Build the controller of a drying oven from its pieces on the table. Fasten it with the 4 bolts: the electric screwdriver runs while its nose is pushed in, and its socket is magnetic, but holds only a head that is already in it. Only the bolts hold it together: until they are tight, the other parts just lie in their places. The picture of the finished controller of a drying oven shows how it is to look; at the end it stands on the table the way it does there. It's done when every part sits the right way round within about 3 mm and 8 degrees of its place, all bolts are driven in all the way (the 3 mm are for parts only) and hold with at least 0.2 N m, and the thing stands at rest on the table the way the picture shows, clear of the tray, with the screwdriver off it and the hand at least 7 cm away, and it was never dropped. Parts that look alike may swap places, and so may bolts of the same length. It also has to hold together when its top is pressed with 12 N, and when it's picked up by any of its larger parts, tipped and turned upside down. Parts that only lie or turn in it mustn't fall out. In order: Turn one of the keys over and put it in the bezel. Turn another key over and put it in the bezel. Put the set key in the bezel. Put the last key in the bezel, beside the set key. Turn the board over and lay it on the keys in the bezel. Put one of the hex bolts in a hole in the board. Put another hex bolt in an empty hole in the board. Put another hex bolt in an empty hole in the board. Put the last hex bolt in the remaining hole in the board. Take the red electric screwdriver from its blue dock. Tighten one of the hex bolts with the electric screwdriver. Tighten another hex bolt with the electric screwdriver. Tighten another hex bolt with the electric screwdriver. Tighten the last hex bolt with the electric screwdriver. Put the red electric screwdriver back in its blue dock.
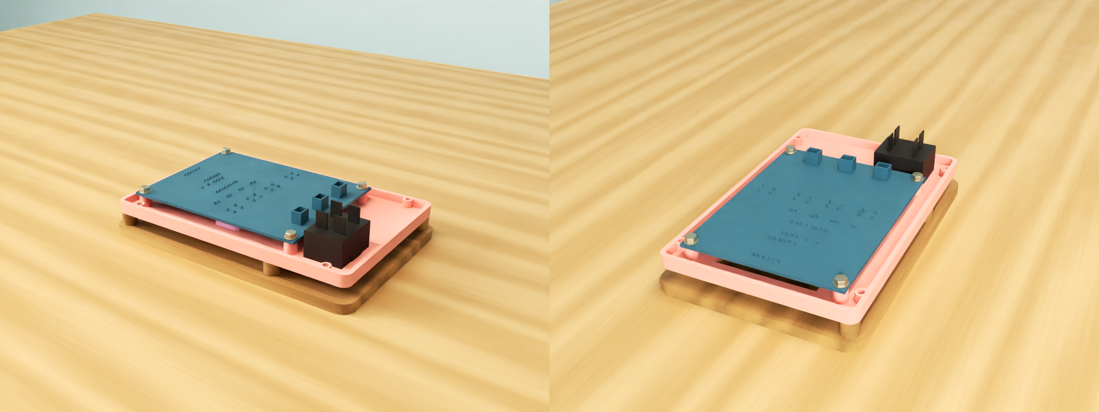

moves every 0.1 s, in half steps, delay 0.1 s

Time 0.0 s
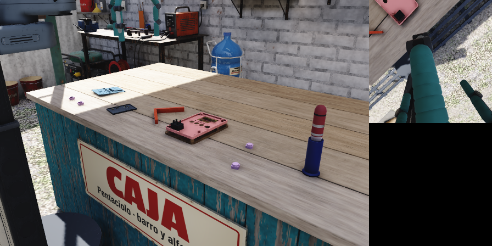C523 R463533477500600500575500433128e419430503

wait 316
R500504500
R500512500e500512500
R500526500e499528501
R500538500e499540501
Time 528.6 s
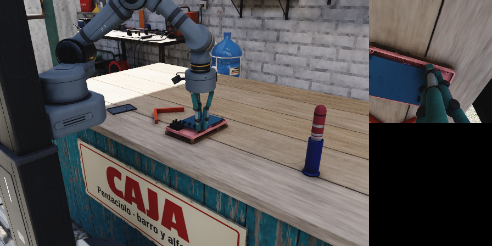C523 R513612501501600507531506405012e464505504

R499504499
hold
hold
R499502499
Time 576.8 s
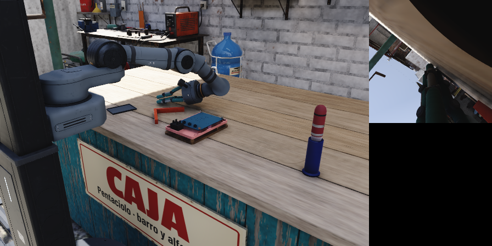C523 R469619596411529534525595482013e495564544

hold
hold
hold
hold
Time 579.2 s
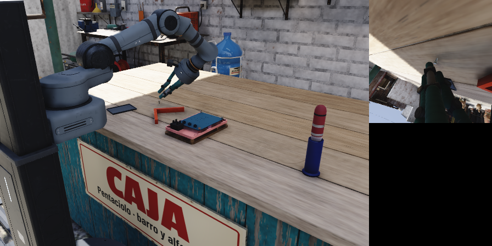C523 R472612595435571525558569457019e479527549

R493496504475508452500
R493496504476508453500
R493498504477510455500
R494502503479510453500
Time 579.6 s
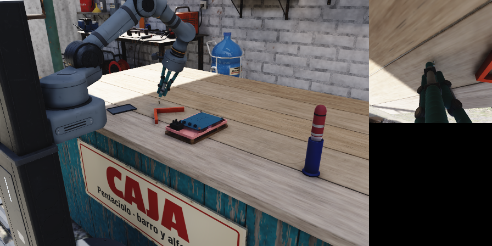C523 R471611596461591515572540444019e458512553

R494504503482508459500
R494508503486506469500
R499512501490504479500
R499512501494502489500
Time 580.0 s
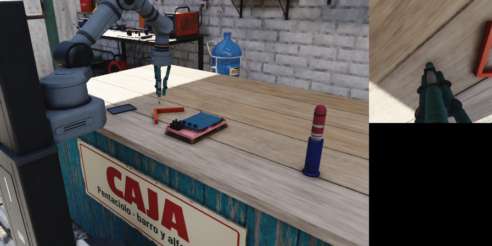C523 R469612597494600502575506434019e441508557

R499508499497502494500
hold
R499502499
hold
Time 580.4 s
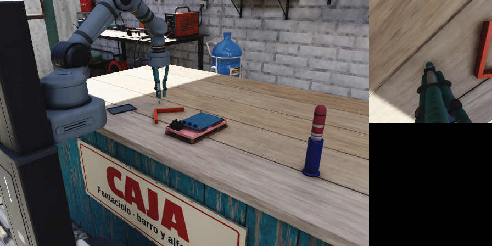C523 R469614597500600500574500433019e438508558

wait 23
R500502500
R501506499
R501512499
R501516499
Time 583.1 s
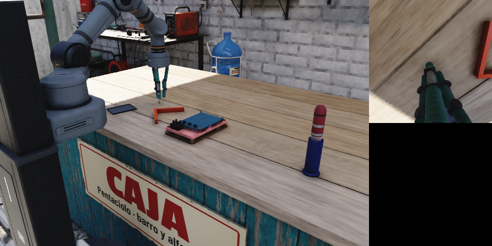C523 R469614597500600500574500433019e438508558

R500518500
R500516500
R500514500
R501508499
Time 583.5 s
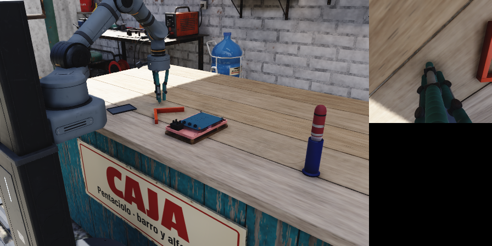C523 R469618597500600500574500433019e439510559

R500504500
hold
hold
hold
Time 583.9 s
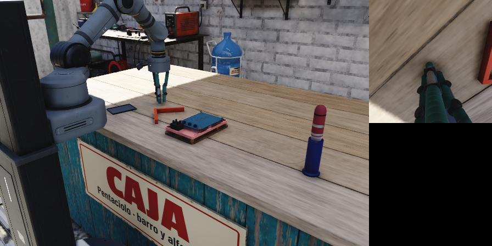C523 R469619597500600500574500433019e439511559

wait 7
R500500500500500500488
hold
hold
hold
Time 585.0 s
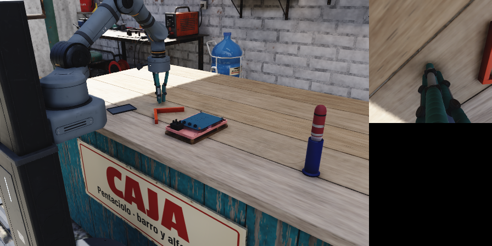C523 R469619597500600500574500433013e439511559

hold
hold
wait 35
R501498501
R503492500
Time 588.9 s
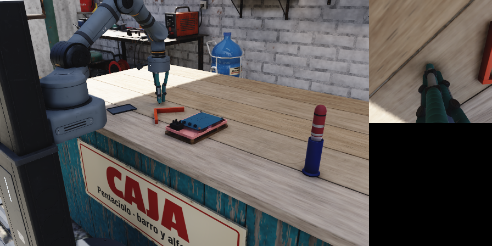C523 R469619597500600500574500433012e439511559

R503478500
R500462500
R499450501
R497444503
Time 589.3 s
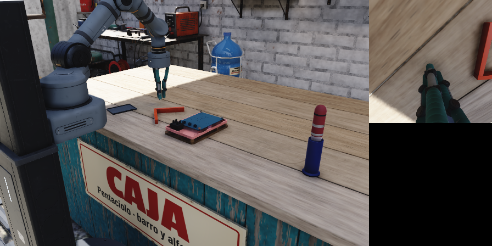C523 R470613597500600500574500433012e439508558

R499450501
R500464497
R500480497
hold
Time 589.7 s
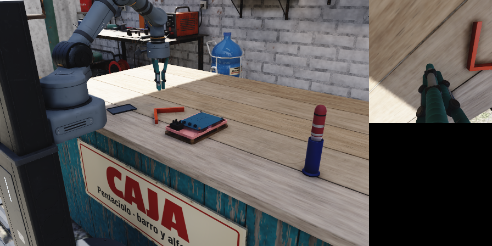C523 R469603597500600500574500433012e437504555

hold
hold
hold
B500502500
B500512500
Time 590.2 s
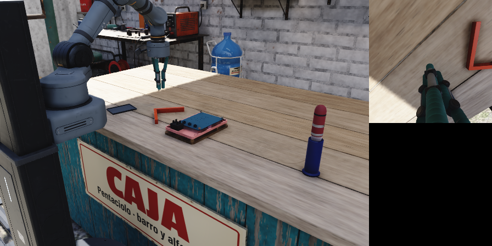C523 R469603597500600500574500433012e437503555

B500528500
B500542500
B500546500
B500542499
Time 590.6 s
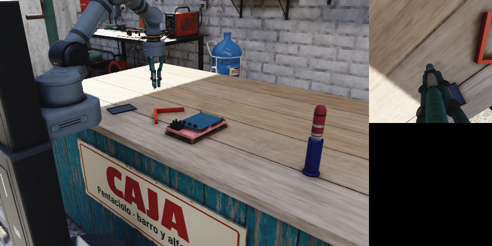C523 R462603604500600500574500433012e429503562

B500529499
B500513500
hold
hold
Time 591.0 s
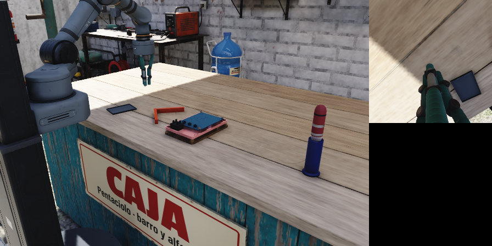C523 R451603613501600499574499433012e419503571

hold
hold
hold
hold
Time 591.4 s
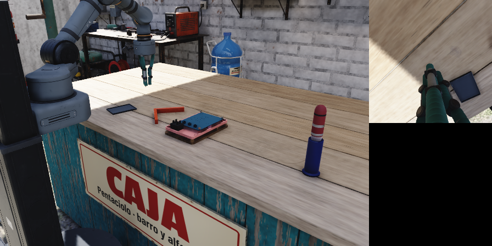C523 R452603612500600500574500433012e419503571

hold
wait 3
R501500496500498500500
R506500483500494500500
R513500467500488500500
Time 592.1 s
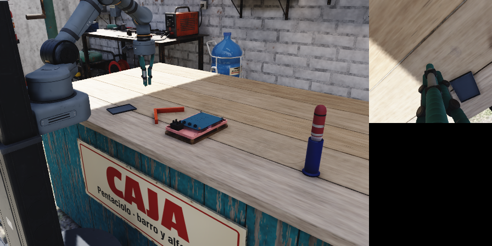C523 R452603612500600500575500434012e419503570

R520502449500480500500
R528504432500472500500
R538502417499466501500
R544500408499464501500
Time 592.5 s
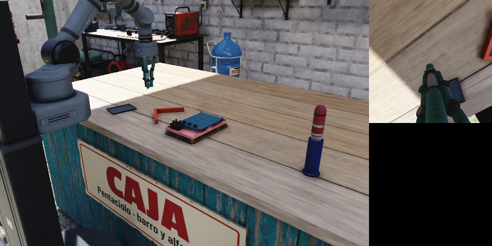C523 R456604602501600501584500445012e421499565

R543500407499464501500
R538500408497462500500
R540500410497460500500
R543500410497462500500
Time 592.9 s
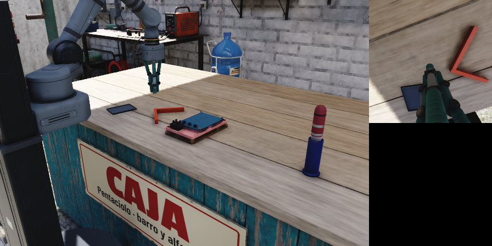C523 R465604582500600500596500471012e426495554

R543500410499462501500
R543498410500462500500
R540498410499462499500
R538498408497462500500
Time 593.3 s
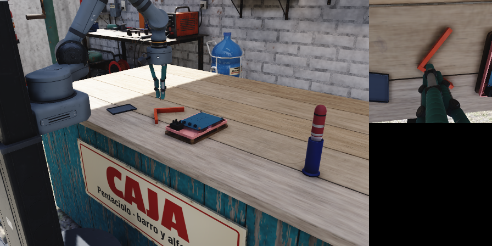C523 R475604562500600501600500500012e433492544

R538500408499462501500
R540500407500462500500e527500456
R540498404499462499500
R537498407497464500500
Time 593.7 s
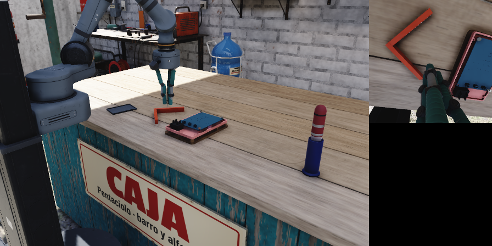C523 R483603541500600501596500528012e439491534

R536506417497466500500
R528516432500472500500
R518522456499482499500
R511522475499490499500
